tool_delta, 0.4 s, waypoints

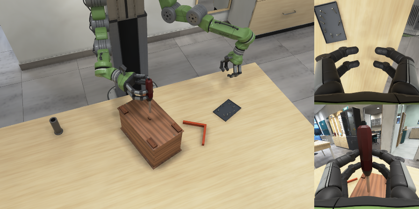R -35 842 792, 84 0 -55, -55 6 -83, 23, tips 18 -21 145, 18 18 144, -18 19 144, -18 -20 144. L 426 1102 1182, -22 97 -13, -50 0 87, 34, tips 18 25 131, 18 -25 131, -18 -24 130, -18 24 130. Base. Camera 1988, 0 76 65, 100 0 0

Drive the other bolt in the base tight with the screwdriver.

R491489384511499500485t500520492i501471485m501470485r501530486 L500500500500500500499i500499500m500500500r500500500 B500500500
